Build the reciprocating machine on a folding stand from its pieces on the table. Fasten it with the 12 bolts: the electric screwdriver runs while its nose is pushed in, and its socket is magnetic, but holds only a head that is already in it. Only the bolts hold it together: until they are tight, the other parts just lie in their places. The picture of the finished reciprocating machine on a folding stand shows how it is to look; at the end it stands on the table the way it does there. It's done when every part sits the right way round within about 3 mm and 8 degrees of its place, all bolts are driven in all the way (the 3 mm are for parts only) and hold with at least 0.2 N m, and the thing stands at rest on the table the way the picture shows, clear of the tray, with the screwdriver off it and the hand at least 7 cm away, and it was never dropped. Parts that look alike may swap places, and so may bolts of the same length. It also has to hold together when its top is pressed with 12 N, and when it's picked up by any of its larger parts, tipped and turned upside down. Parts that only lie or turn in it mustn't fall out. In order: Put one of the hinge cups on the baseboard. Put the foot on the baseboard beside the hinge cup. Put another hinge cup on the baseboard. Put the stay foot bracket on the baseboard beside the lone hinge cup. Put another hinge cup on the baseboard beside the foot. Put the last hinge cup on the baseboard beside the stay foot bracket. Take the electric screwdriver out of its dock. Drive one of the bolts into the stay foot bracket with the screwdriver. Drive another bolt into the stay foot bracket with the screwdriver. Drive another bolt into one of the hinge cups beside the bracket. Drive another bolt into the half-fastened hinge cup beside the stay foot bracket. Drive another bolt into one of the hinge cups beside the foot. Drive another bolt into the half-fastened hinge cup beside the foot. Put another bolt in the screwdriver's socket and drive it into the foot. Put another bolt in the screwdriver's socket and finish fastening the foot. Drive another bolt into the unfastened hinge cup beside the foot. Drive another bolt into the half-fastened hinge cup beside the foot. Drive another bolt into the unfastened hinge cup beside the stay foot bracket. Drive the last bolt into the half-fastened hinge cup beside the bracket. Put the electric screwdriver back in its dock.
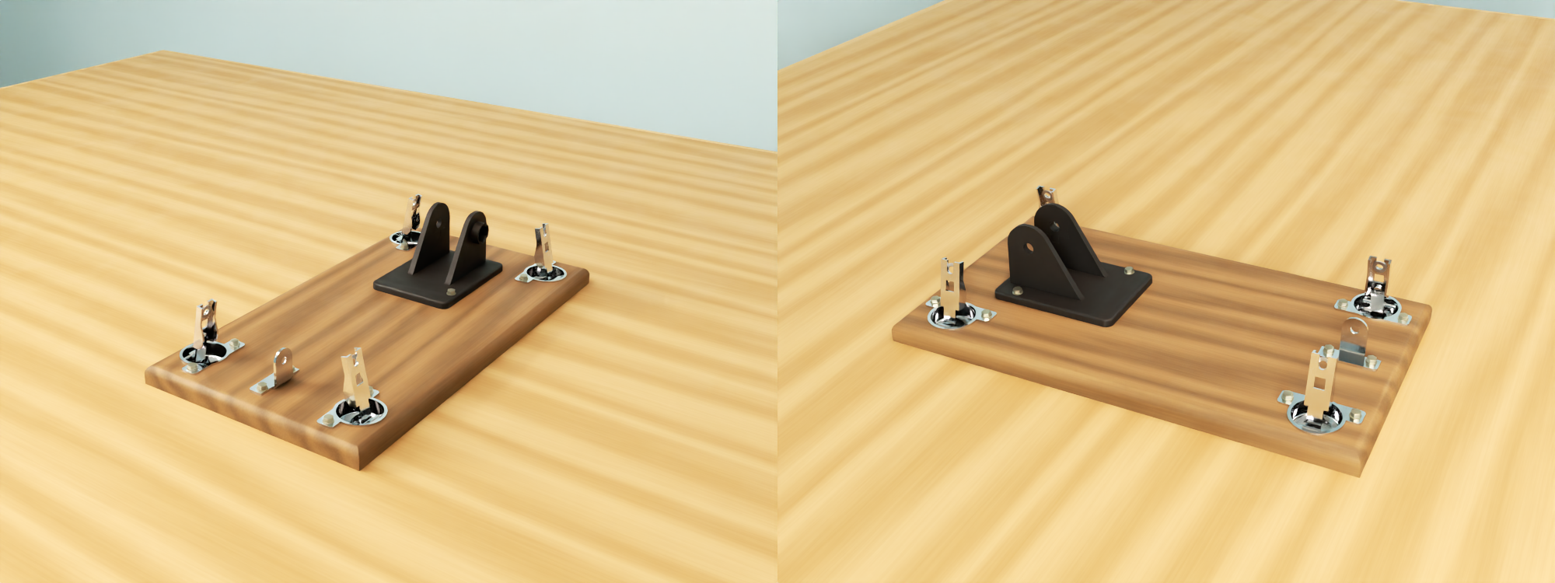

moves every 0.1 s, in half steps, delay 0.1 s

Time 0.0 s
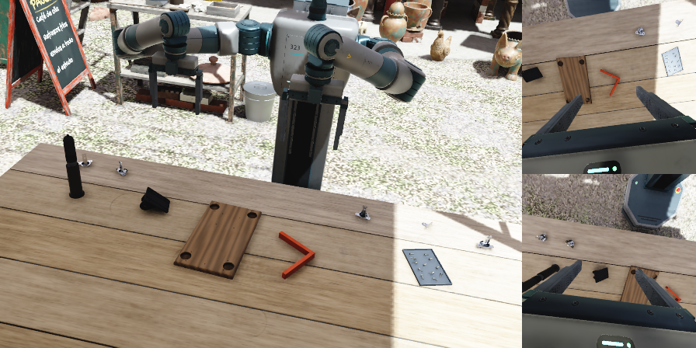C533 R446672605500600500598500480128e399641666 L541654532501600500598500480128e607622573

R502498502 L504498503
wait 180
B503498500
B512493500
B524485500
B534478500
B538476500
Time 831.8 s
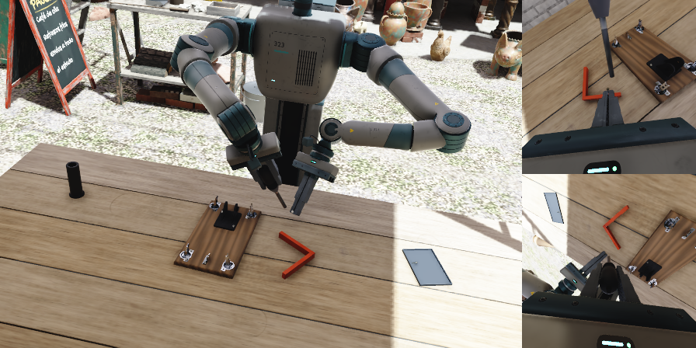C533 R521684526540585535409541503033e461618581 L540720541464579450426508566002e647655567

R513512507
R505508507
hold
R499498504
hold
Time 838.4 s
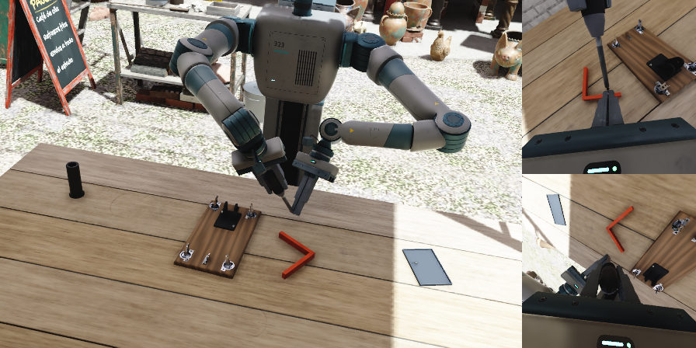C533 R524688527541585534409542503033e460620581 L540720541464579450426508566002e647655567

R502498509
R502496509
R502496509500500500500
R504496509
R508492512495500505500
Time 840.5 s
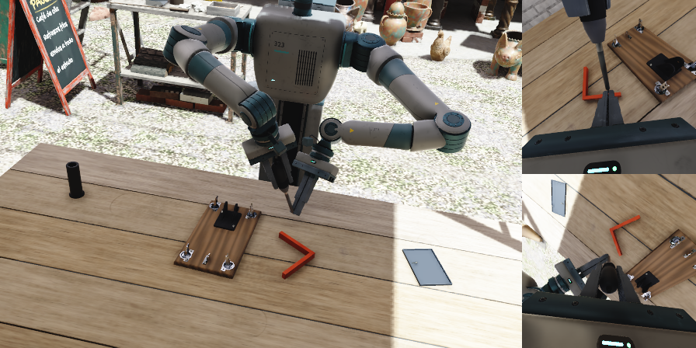C533 R527686531533591524417540462033e455615583 L540720542464579450426508566002e647655566

R497500504454368463500
R497500504465398471500
R497498504479438482500
R499496504
hold
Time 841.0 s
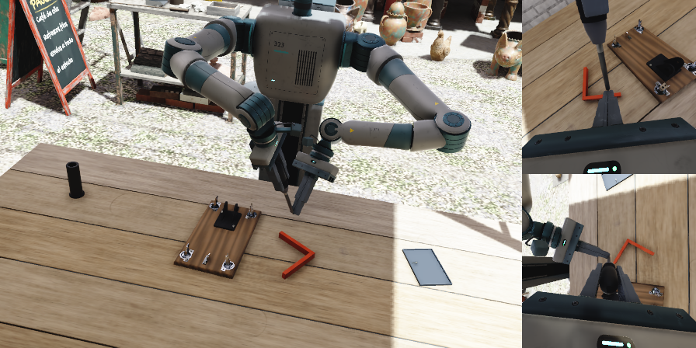C533 R527686531534591525471536411033e453621583 L540720541464579450426508566001e647655567

hold
hold
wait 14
L500500502500500500514
L500500502500500500509
hold
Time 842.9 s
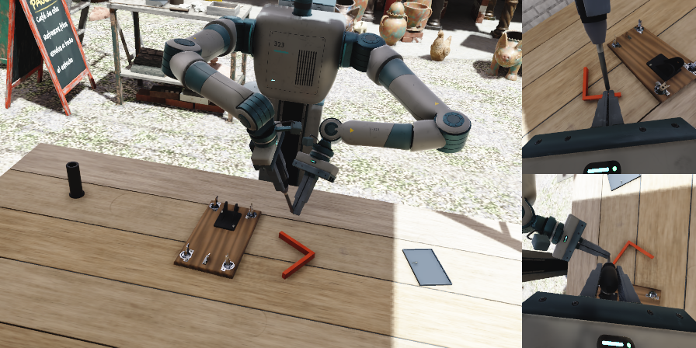C533 R527686531534591525474535410033e453621583 L540720541464579450426508566016e648655567

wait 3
L499496504
hold
R496494501 L505492507
R491488496498502502500 L512488511502496502500
R480482490497504506500 L524482511506492503500
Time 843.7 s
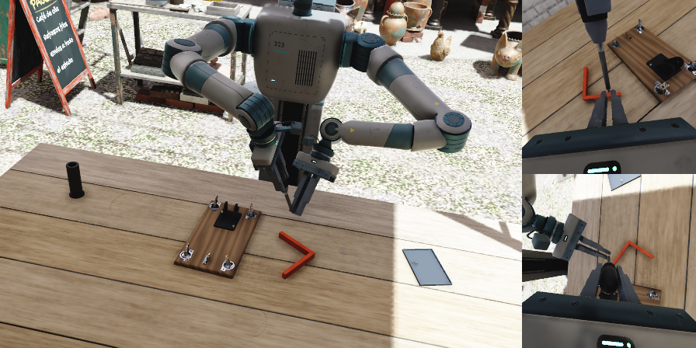C533 R527686531534591525474535410033e453621583 L541719542464579450425508566011e648655567

R461480478496510511500 L537480507513484509500
R441484466494518519500 L549480499518474512500
R425490457491524525500 L556480493524468513500
R412496450488530530500 L562482486526462513500
R406500449486532532500 L564484484528460516500
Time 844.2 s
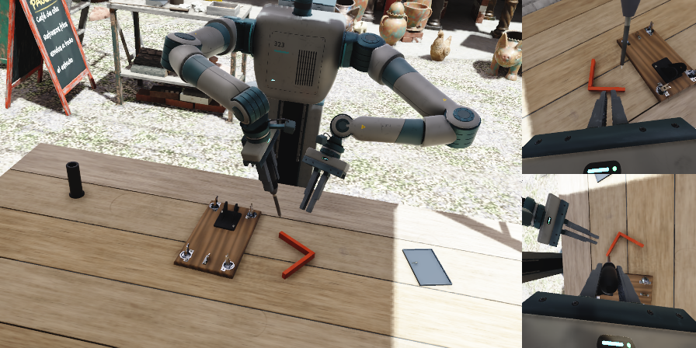C533 R516684524525595518459527413033e453616584 L550716541466582454415495553011e657652571

R404502449484534531500e499468506 L565488482528460516500
R406506449482534531500 L567490482526458515500
R412516452482534529500 L567492482526458513500
R423532456485530526500 L567494482526458511500
R438550463486524520500 L567496482526456511500
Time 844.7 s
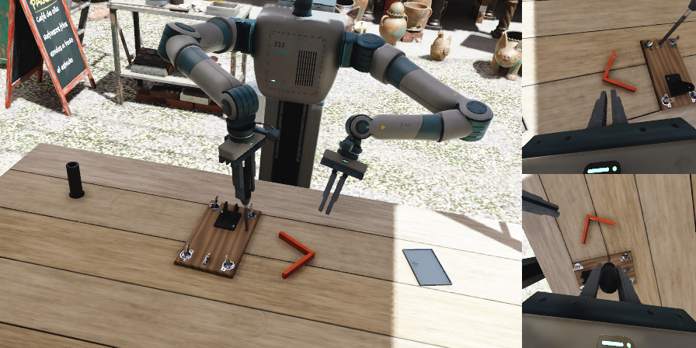C533 R499687514507600504437508423033e451611585 L563715538470587460406479525011e667650578

R456564473491516515500 L567498480526456511500
R475568483 L567500482524456511500
R487558491497504504500 L567500482524456511500
R493542497 L566500484525456509500
R496522501 L566500484523454509500
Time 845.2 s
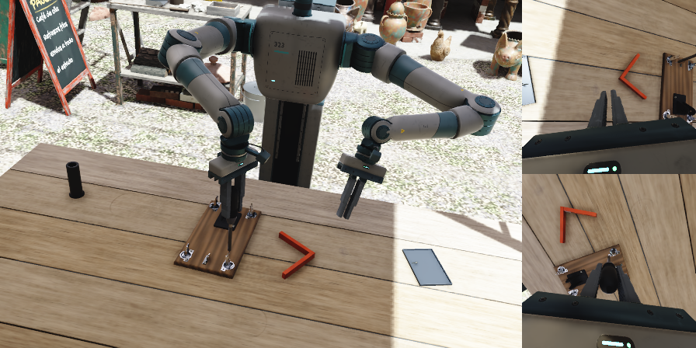C533 R493699510501600500431500427033e452616584 L576715533474591467405470492011e674648583

R497510504 L564498484523454507500
L564498484523454507500
L564498484523454507500e516486513
L567496482522454504500
L567496480522454504500
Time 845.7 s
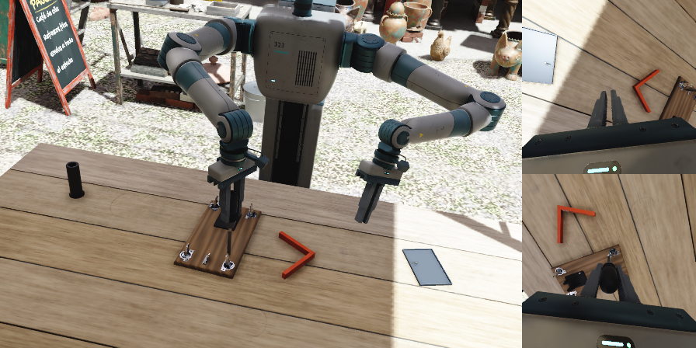C533 R493701510501600500431500428033e452618584 L589715530478594475414469458011e679646587

L569496481520452504500
L569498481520452504500
L569500483520452502500
L567502482520452502500
L565506482518452500500
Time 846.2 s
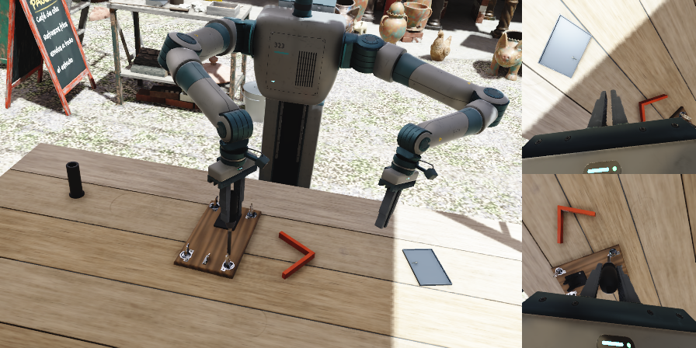C533 R493701510501600500431500428033e452618584 L603715525483597482434475429011e681644590

L560512483518452500500
L556520482518452500500
L554530484519452498500
L552538486517450497500
L549544487515450497500
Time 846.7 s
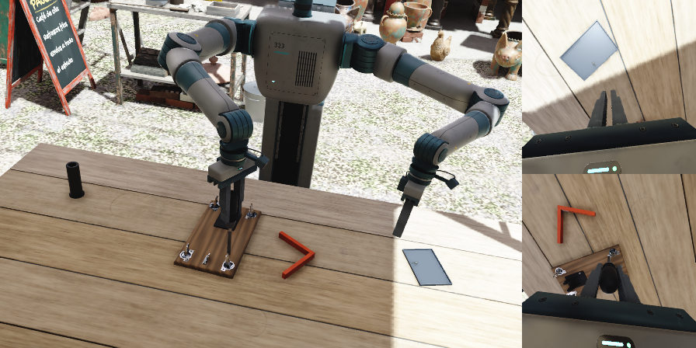C533 R493701510501600500431500428033e451618584 L614720522488599490460486409011e681646590

L549544489515450495500e486510489
L549546489515452495500
L547546491513454494500
L542548492511458494500
L536550495509466496500
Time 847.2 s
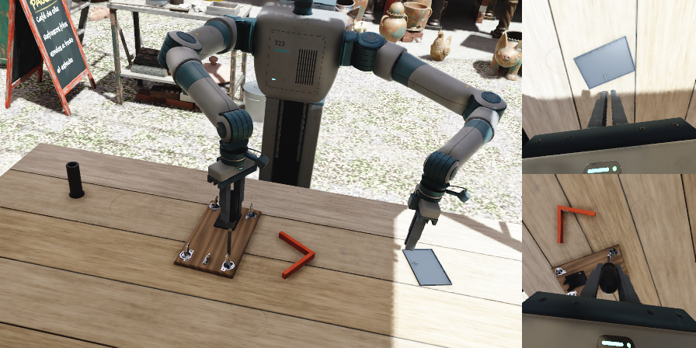C533 R493701510501600500431500428033e451617584 L624730519493600497491497400011e679648589

L525548495507474495500
L515542499
L506530501
hold
L499506504
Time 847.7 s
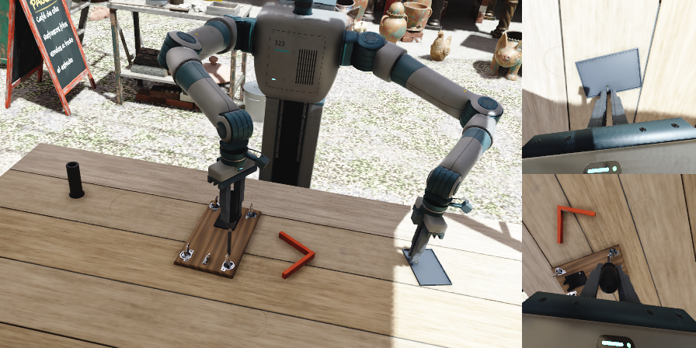C533 R493701510501600500431500428033e451617584 L627738518495600500503500400011e677651588

hold
hold
hold
hold
hold
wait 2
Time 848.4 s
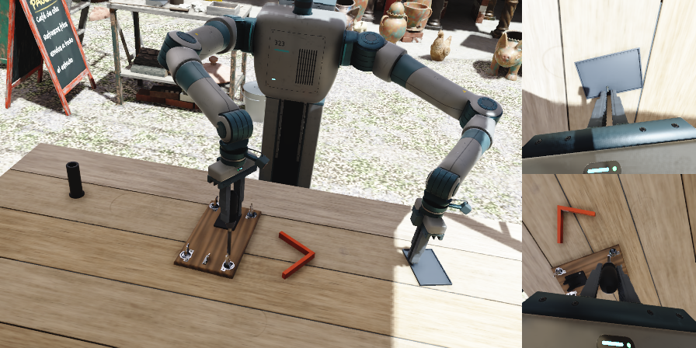C533 R493701510501600500431500428033e451617584 L627738518495600500503500400011e677651588

hold
hold
hold
hold
hold
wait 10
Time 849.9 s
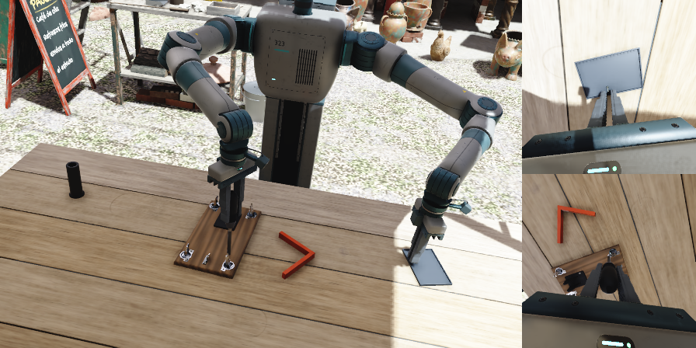C533 R493701510501600500431500428033e451617584 L627738518495600500503500400011e677651588

hold
hold
hold
hold
hold
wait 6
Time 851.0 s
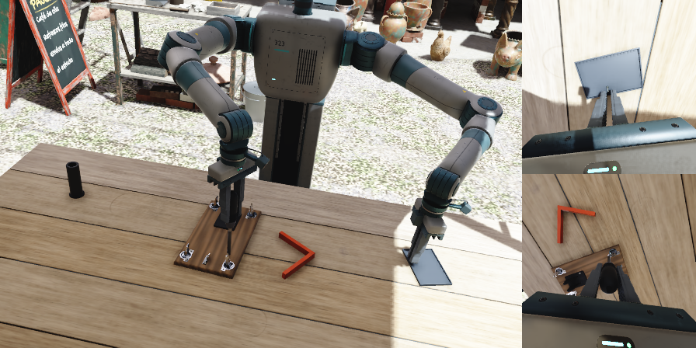C533 R493701510501600500431500428033e451617584 L627738518495600500503500400011e677651588

hold
hold
hold
hold
hold
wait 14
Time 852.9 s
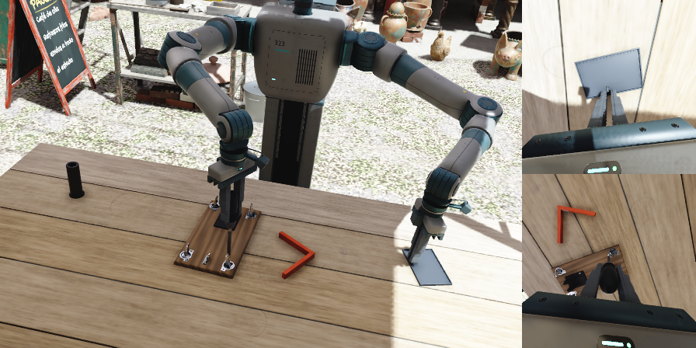C533 R493701510501600500431500428033e451617584 L627738518495600500503500400011e677651588

hold
hold
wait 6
R497498504 L506498503
R497500504 L517500505
R497504504498500500500 L527504505500498502500
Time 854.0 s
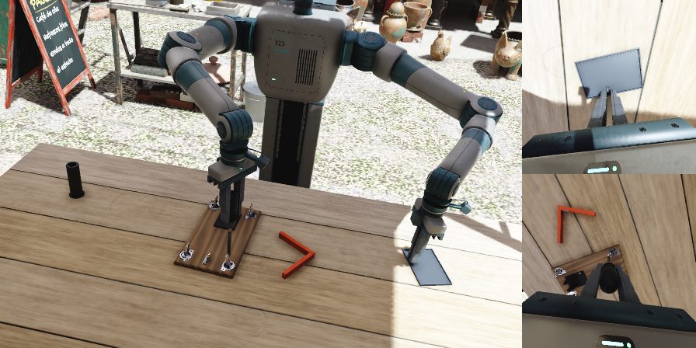C533 R493701510501600500431500428033e451617584 L628738518495600500503500400011e678651588

R497506504 L533506507
R497508504 L529510506
R497506504 L520512504
R497506504 L509514504
R499506504 L502514502
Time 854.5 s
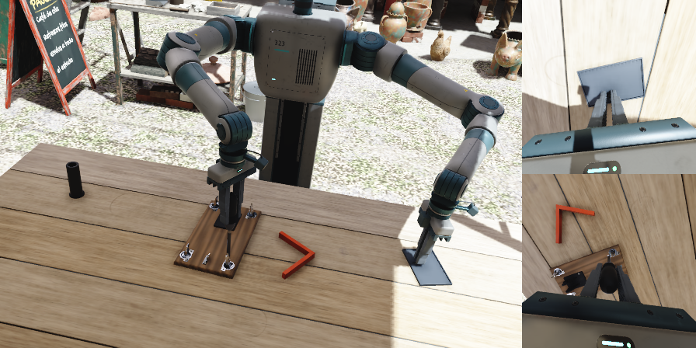C533 R493703510501600499431500428033e451618584 L633740519494600500503500400011e680652591

R499504504 L500512502
L498506502
hold
hold
hold
